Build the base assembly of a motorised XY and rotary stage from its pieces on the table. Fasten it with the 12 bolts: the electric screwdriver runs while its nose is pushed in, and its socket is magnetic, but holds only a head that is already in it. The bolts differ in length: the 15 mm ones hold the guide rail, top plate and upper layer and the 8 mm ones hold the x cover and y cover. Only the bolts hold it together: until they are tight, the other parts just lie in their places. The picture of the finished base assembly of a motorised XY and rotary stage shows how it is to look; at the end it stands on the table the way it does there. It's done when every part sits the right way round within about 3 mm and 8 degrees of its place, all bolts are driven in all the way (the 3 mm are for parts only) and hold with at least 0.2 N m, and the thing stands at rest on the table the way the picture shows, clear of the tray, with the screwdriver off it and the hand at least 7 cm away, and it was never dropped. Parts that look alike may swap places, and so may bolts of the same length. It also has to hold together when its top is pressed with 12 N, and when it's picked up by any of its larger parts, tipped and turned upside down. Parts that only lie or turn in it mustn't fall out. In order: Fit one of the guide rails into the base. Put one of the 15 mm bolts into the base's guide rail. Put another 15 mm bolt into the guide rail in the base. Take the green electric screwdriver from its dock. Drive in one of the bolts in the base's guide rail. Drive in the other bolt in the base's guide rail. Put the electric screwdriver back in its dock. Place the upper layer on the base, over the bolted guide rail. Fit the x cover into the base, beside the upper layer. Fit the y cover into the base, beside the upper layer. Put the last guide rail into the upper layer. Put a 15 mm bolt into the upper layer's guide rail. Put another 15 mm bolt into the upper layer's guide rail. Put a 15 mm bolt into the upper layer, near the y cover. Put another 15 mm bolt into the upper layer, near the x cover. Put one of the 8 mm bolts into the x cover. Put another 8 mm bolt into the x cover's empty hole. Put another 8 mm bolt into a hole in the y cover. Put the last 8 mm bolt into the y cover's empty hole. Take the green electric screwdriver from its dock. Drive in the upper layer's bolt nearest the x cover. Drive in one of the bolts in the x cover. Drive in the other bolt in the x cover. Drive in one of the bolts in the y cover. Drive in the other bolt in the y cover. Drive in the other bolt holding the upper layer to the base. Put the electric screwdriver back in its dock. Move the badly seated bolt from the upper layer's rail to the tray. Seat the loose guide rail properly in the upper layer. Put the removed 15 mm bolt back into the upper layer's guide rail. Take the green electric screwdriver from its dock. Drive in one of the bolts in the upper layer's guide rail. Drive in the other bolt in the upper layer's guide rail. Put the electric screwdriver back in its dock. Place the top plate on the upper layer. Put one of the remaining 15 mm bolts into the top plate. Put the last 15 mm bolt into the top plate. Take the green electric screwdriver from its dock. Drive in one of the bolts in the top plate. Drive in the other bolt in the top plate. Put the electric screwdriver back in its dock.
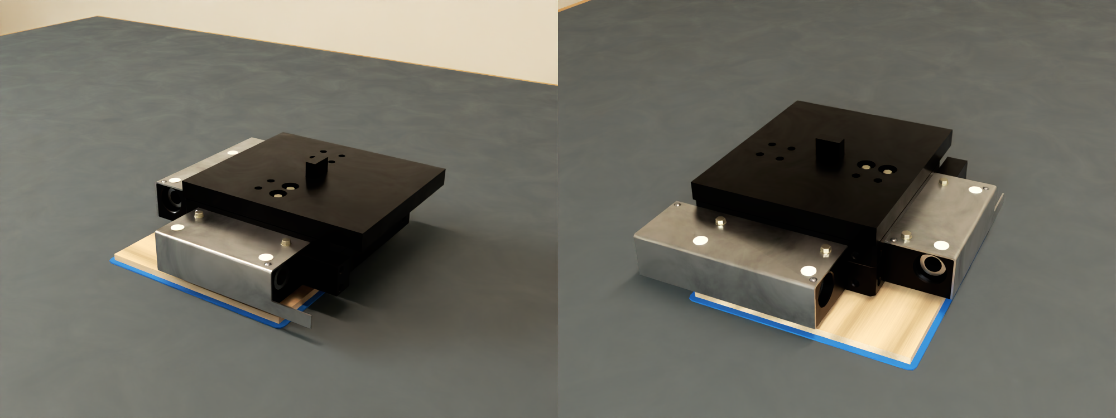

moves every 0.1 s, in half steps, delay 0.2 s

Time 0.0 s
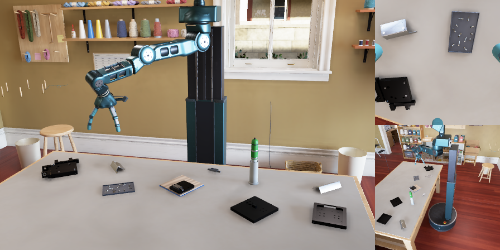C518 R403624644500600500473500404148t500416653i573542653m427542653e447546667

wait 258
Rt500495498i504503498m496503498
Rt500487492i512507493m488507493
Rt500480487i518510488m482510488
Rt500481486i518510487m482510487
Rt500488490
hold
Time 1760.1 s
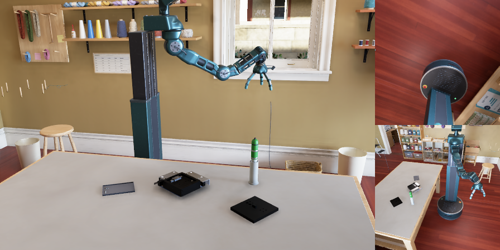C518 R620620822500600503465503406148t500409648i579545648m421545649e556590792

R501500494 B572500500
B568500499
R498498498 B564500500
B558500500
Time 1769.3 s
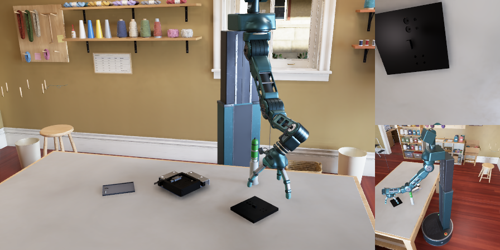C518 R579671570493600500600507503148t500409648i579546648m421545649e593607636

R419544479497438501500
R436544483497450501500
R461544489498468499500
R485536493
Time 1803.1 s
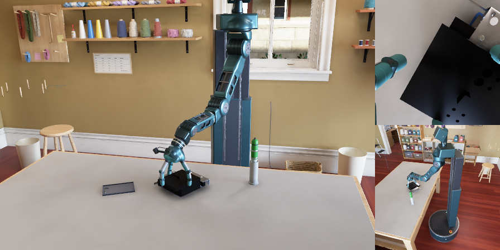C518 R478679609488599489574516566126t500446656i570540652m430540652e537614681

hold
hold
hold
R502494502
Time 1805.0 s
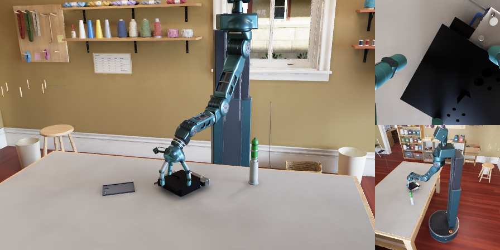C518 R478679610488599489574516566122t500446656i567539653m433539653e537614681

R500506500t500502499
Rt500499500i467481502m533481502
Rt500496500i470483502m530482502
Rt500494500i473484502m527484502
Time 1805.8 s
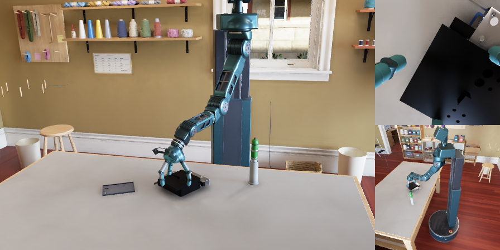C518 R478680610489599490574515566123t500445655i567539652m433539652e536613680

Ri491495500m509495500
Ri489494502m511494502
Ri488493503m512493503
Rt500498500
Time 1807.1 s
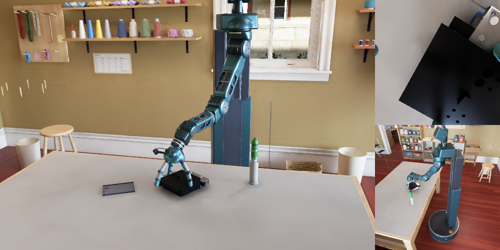C518 R479680610489599490574515566148t500412650i574543652m426543652e536613680

Rm499501499
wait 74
R500500498
hold
R503500496
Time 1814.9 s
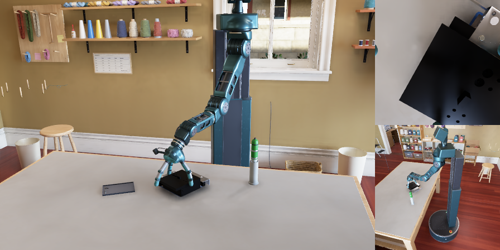C518 R479680610489599489574515566148t500411650i577544650m423544650e536613680

hold
hold
hold
hold
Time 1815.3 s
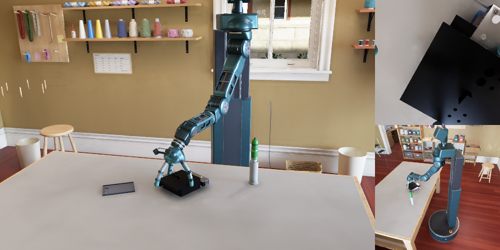C518 R479680609489599489574515566148t500411650i577544650m423544650e536613680

hold
hold
hold
hold
hold
hold
hold
hold
hold
hold
R502500500
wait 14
R502498500
hold
hold
hold
hold
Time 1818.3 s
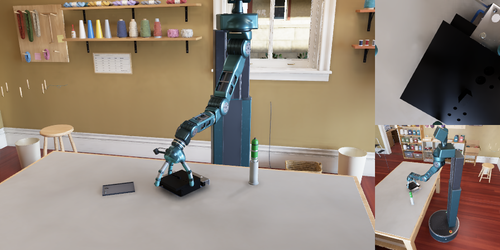C518 R479680609489599489574515566148t500411650i577544650m423544650e537613680

hold
hold
hold
hold
hold
hold
hold
hold
hold
R502500500
hold
hold
R502500500
hold
hold
hold
hold
hold
hold
Ri499500501
hold
hold
hold
hold
hold
hold
hold
Ri499499500
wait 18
R502500500
hold
hold
hold
hold
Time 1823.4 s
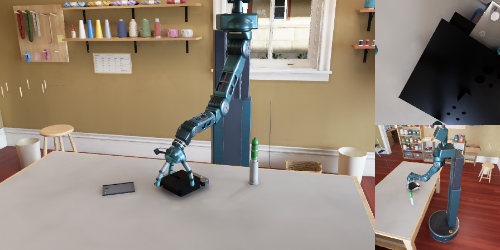C518 R480680609489599489574515566148t500411650i577545650m423544650e537614680

hold
hold
hold
hold
hold
hold
hold
Ri499499501
hold
hold
R502500500
hold
hold
R502500498
hold
hold
hold
hold
hold
hold
hold
Ri498499501
hold
hold
hold
Ri497498501
hold
hold
hold
hold
hold
hold
hold
hold
hold
Ri498499501
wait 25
Ri497498502
hold
hold
hold
hold
hold
hold
hold
hold
Ri497499501
hold
hold
hold
hold
hold
hold
hold
hold
Ri498499501
hold
hold
hold
hold
hold
hold
hold
hold
hold
hold
hold
Ri497498500
hold
R502500500
Ri498499501
Ri499499501
R502500500
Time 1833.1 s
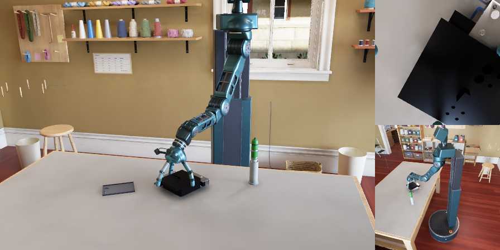C518 R480680609489599489574515566148t500411650i576544649m423544650e537614680

hold
R502500500i499499501
hold
hold
hold
Ri499500501
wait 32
Ri499499500
hold
hold
hold
hold
hold
hold
hold
hold
R499500504
R501500510503500496500
R510502518507502493500
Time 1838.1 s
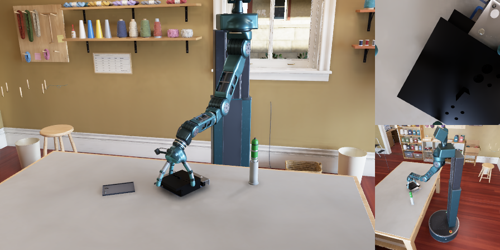C518 R480680609489599489574515566148t500411650i577544650m423544650e538614681

R516504518509502491500i501500500
R522506519509500491500
R522506519510500489500
R520506519509502491500
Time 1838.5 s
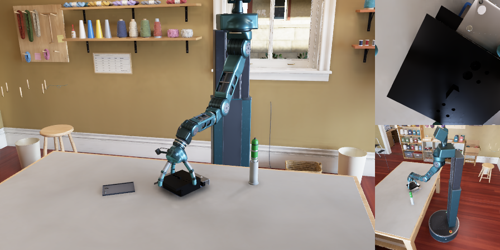C518 R483681613494600494575509566148t500411650i577544650m423544650e538615681

R514502514507502493500
R507502511505500495500
hold
R497500504
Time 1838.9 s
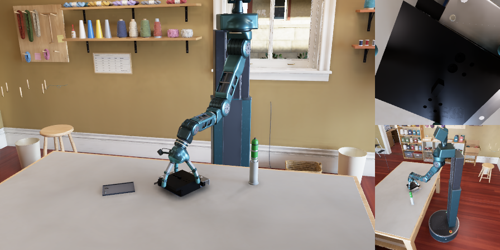C518 R486682616499600499576501565148t500411650i577545650m423544650e538615682

R500500502
hold
hold
hold
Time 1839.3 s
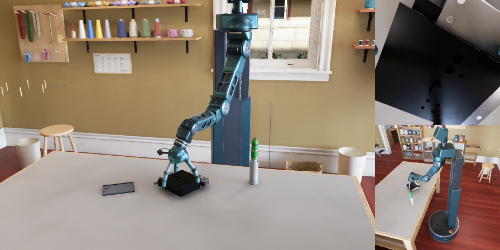C518 R486682617500600500575500566148t500411650i577545650m423544650e538615682

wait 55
Rt500503501i497498502m501499501
Rt500504502m502499501
Rt500507503i492496503m507496503
Rt500509503i490494504m510494504
Ri491495503
Rt500497499i504502499m499500501
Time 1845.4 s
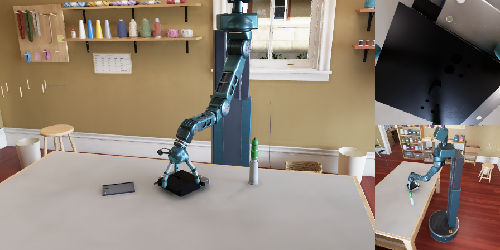C518 R486682617500600500575500566148t500416652i574542652m425543651e538615682

Rt500495498i506503498
Ri506504498
Ri502501499
Rt500500501
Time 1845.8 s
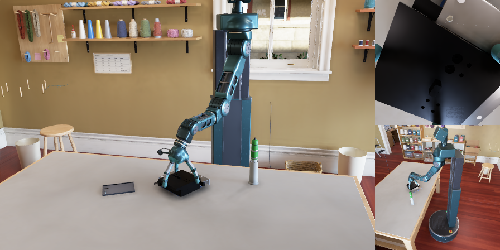C518 R486682617500600500575500566148t500415652i573542652m425543652e538615682

hold
Rm502499500
Rt500501500
Rt500502500i499499501m503498501
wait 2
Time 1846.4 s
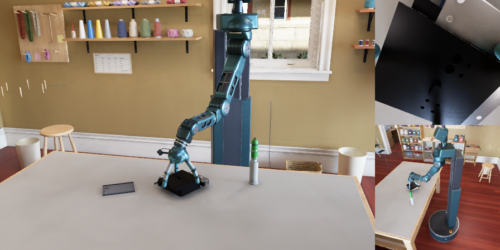C518 R486682617500600500576500566148t500414652i574543652m425543651e538615682

Rm503498501
hold
Rm503498502
hold
hold
Rm504498502
hold
hold
hold
Rm504498501
hold
Rm504497501
hold
hold
hold
hold
Rm503498502
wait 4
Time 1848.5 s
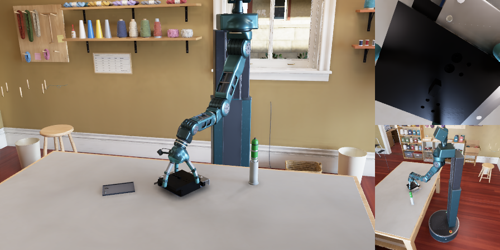C518 R486682617500600500575500566148t500415652i573542652m427542652e538615682

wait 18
Rm504498501
hold
hold
hold
hold
hold
hold
hold
Rm503498501
hold
hold
Rm502499502
hold
hold
hold
Rm503498501
hold
hold
hold
hold
hold
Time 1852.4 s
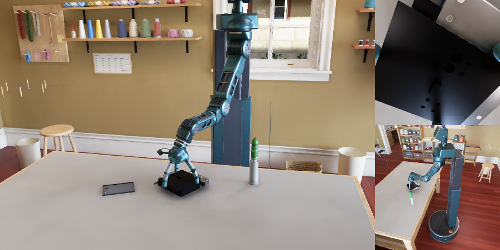C518 R486682617500600500576500566148t500415652i573542652m427542652e538615682

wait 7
Rm502499500
hold
hold
Rt500498499i502501499m500500499
Rt500494497i506503496m496502497
Rt500494497m495503497
Rm495503497
Rm497502499
hold
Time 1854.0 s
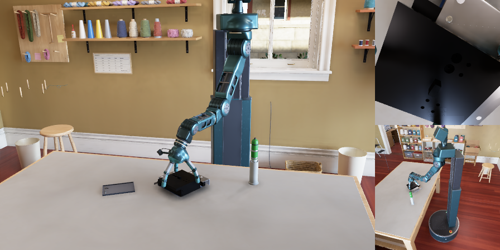C518 R486682617500600500575500566148t500410649i578545649m423544649e538615682

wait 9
R502500500
R504500501
R506500501
R506500501
R504500503
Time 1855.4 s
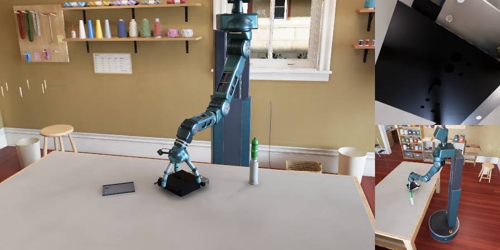C518 R487682617500600500575500566148t500409649i579546649m421546649e538615682

R504500503
hold
hold
hold
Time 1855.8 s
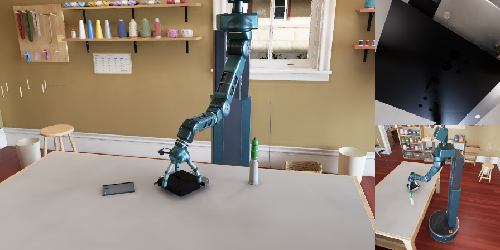C518 R487682618500600500575500566148t500409649i579546649m421546649e539616683

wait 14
Rt500502501i498499501m502499501
hold
hold
hold
hold
hold
hold
hold
hold
hold
hold
hold
hold
hold
Rt500501500m501499500
Rt500505502i494497503m506496503
Rt500508503i489494505m511494505
Ri490494504
R502500500t500499499i504502498m496503498
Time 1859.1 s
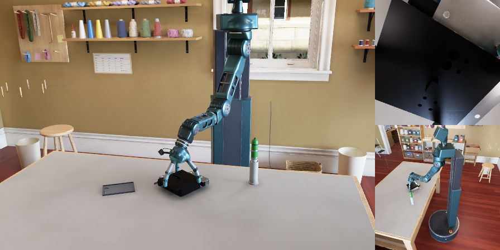C518 R488682617500600500575500566148t500412650i575543651m426543651e539616683

Rt500498499i506503497m493504497
Rt500498499i506504497
Rt500499500i503502499m497502499
Rt500500501i501500500m500500499
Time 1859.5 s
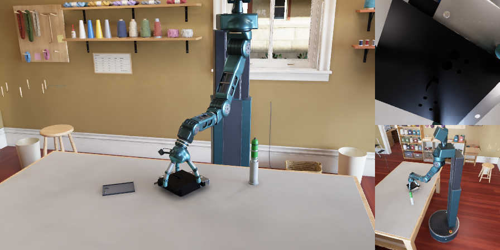C518 R488682617500600500575500566148t500411649i576544650m424544650e539616683

Ri499499501m501500501
Rm501500500
Rt500501500
hold
Rt500502500m501500500
Ri499500500
Rt500502501
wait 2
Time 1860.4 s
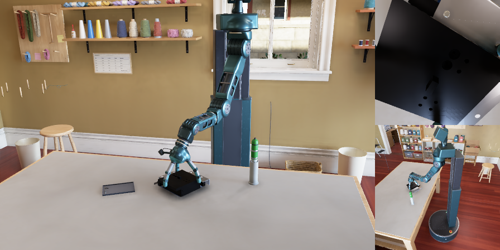C518 R488682617500600500575500566148t500411650i576544650m424544650e539616683

hold
Rt500502501
hold
hold
hold
hold
hold
hold
hold
Rm500500501
hold
hold
Rt500503501
hold
hold
hold
hold
hold
Rt500503501
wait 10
Rt500503502
hold
hold
hold
Rt500504501
hold
hold
hold
Rt500503501
hold
hold
hold
hold
hold
hold
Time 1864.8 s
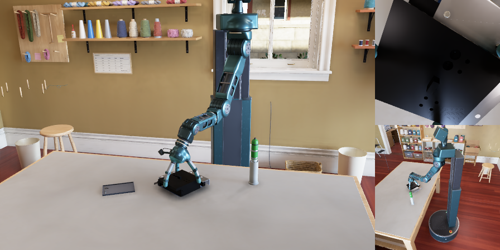C518 R488682617500600500575500566148t500413651i576544651m425543651e539616683

hold
Rt500502501
hold
Rt500503501i499499501m501499500
hold
hold
hold
hold
hold
hold
hold
hold
hold
hold
hold
hold
hold
hold
Rt500503502
Rt500504502
hold
hold
hold
hold
hold
hold
Rt500503501
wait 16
Rt500499498i504503497m495503497
Rt500497498i505503497
Rt500497497
hold
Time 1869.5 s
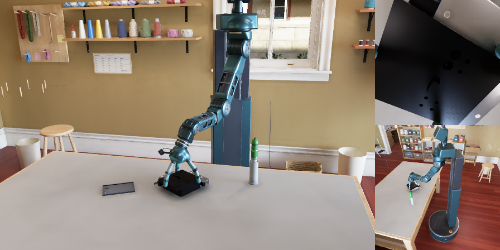C518 R488682617500600500575500566148t500413651i576544651m424544651e539616683

Rt500498499
Rt500498500
hold
hold
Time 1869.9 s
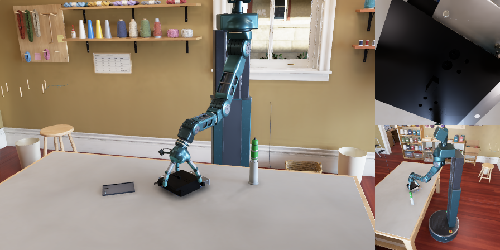C518 R488682618500600500575500566148t500408648i580546648m420546648e539616683

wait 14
R500494500
R500482500
R500466500
R500454500
R500448500
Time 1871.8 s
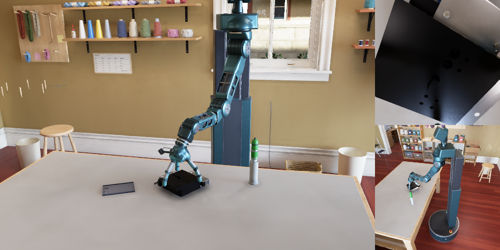C518 R488680617500600500575500566148t500408648i580546648m420546648e539616683

R500450500
R500462500
R500480500
hold
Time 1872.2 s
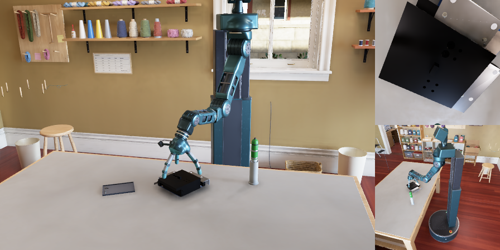C518 R488671617500600500575500566148t500408648i580546648m420546648e539616683

hold
hold
hold
hold
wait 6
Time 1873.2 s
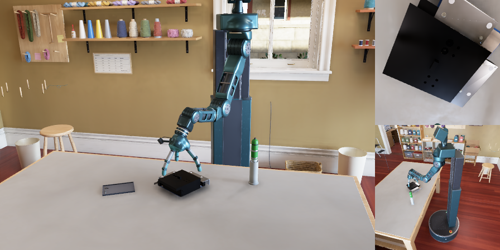C518 R488668617500600500575500566148t500408648i580546648m420546648e539616683

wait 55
Rt500502501i498499501m501499501
Rt500505503i496498503m504498503
Rt500507504i494497504m506497504
Ri495497503m506497503
hold
hold
hold
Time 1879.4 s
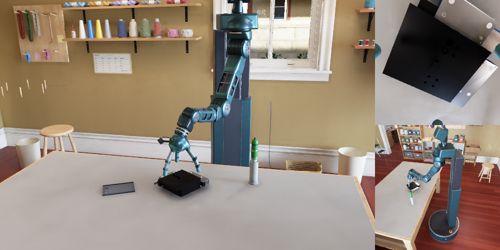C518 R488668617500600500575500566148t500415652i574543652m427542652e539616683

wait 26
R507498497t500503500i498499500m501499500
R523494491500502500500t500506502i492495503m508495503
R545490484498502500500t500513503i483490505m518490505
R566486477498504498500t500522504i470483505m531482505
R583484471496504497500t500521503i472484503m528484503
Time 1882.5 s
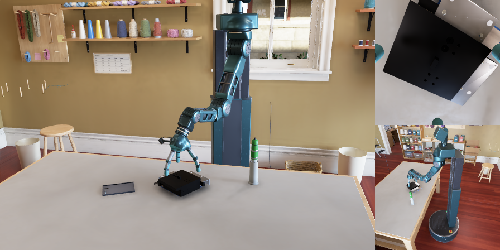C518 R489668617500600500576500565147t500419653i571541653m429541653e540616683

R592480466496504497500t500523500i470483498m529483497
R596480467496504497500t500512498i486492497m514492496
R598480465496506497500t500488496i515508495m485509495
R598480465497506495500t500481496i517510496m482511497
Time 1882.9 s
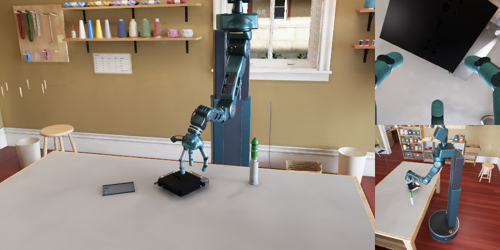C518 R505664611501600497577501563079t500444657i538522657m462522657e547619682

R598480463497504495500t500491497i514508497
R598478463497504495500t500506499i500500499m499500499
R596480465498504498500t500510500i496498500m504498500
R596480467498506498500t500512500i492495500m508495500
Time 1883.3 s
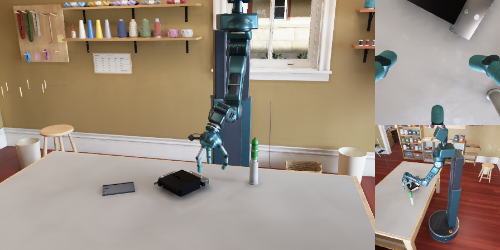C518 R525660604503600495580501560101t500434653i548528653m452528653e555619679

R596482467496506497500t500513500i496498500m504497500
R594480467497504495500t500510500i494496499m506496499
R596480467497504495500t500511495i491495492m509495492
R596480465496504497500t500511490i490494489m510494489
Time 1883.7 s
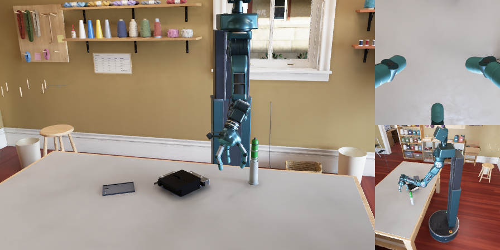C518 R545656597504600492582501557082t500449653i542524653m458524652e563617675

R598480465496504497500t500511487i490494486m510494486
R596478465496504497500t500511489i491495491m505497491
R596478467497506495500t500509493i492495495m507496495
R593482469497506495500t500506497m506497498
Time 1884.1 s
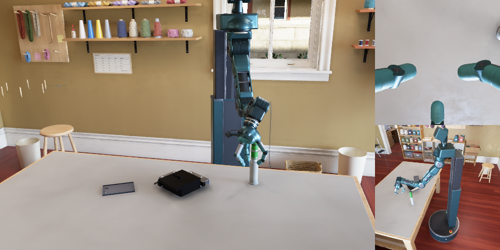C518 R565652590506599490584501555054t500464643i530518642m470518641e572612669

R587482468496504497500t500503499i495497499m510495499
R579484471496504497500t500503500i495497500m507496500
R558488478t500505500
R536494487t500505500i496497500m504498500
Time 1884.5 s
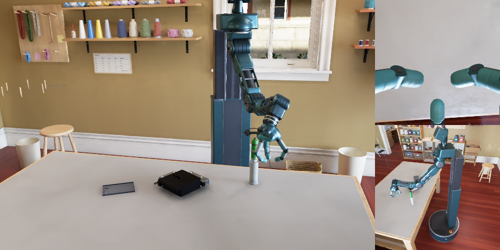C518 R584648583507599487586500552036t500473637i523513637m477513636e581605662

R517496494t500504500i496498500
Rt500503500
Rt500501500i499500500
Rt500502499i496498498m504498498
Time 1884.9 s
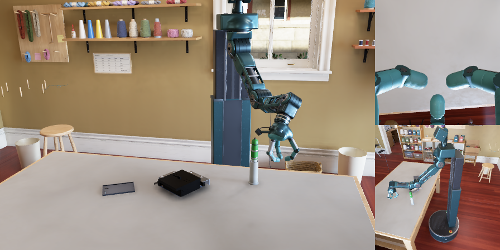C518 R593646579508599486586500550024t500478637i517510637m483510636e586600659

Rt500505497i492495495m508495496
R498500500t500507496i490494493m510494494 B499500498
R490500499500502500500t500500501i503502502m497502502 B497500492
R478500497498504500500 B493500483
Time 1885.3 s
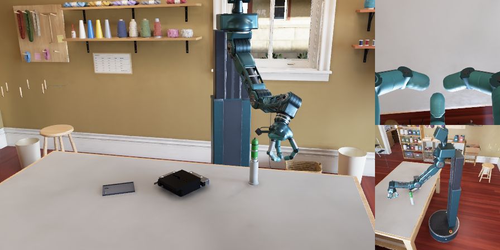C518 R593646580508599486586500550016t500481635i513508635m487508635e586600659

R464500497498506500500t500497503 B490500474
R456498499500508500500 B487500466
R456496500500508500500 B484501460
R456498499500508500500 B481501452
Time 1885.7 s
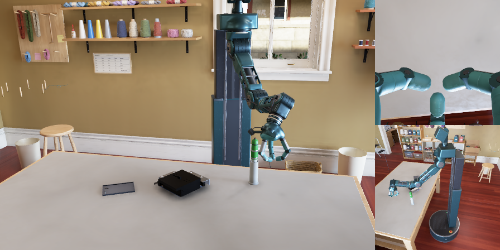C518 R582647580507599485590500544018t500482636i515509636m485509636e580601661

R458500500500506500500 B478501446
R462500504500506500500 B476501440
R464498505500506500500 B473501434
R465498509500506500500 B471502428
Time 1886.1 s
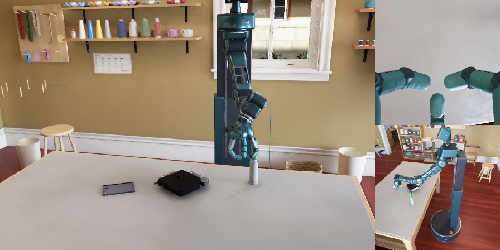C518 R551646588504599484596500527020t500482637i516509637m484509637e565601667

R467498508500506500500 B470502423
R469500510500506500500 B469502420
R477500508 B467502418
R484500509500504500500 B466503414
